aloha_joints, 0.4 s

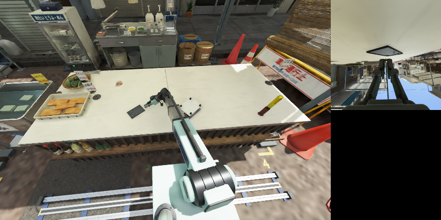R joints -8 76 118 119 56 -79 82, 702 283 58, -7 81 -58, -100 -7 3, 6. Torso joints 630. Base. Head -5 52. Camera 29 163 852, 61 -6 -79, -9 -100 0
[-0.145, 1.324, 0.118, 0.119, 0.975, -1.384, 1.435, 0.06, 0.630, 0.000, 0.000, 0.000, -0.094, 0.915]

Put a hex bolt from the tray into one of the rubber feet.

[-0.048, 1.420, 0.102, 0.103, 0.670, -1.467, 1.586, 0.00, 0.630, 0.000, 0.000, 0.000, -0.095, 0.915]
